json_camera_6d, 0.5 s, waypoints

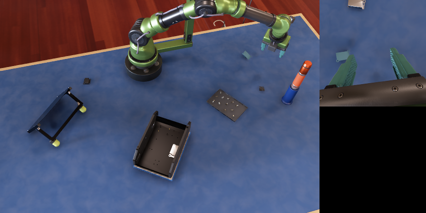R 495 -246 1364, 19 28 94, 85 43 -30, 71. Camera 1086, 0 -57 -82
{"arm": {"position": [0.495, -0.246, 1.364], "rotation": [0.491, -0.857, 0.153, 0.849, 0.433, -0.302], "gripper": 0.071}}

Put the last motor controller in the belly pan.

{"arm": {"position": [0.538, -0.326, 1.462], "rotation": [0.670, -0.742, -0.001, 0.672, 0.607, -0.424], "gripper": 0.072}}
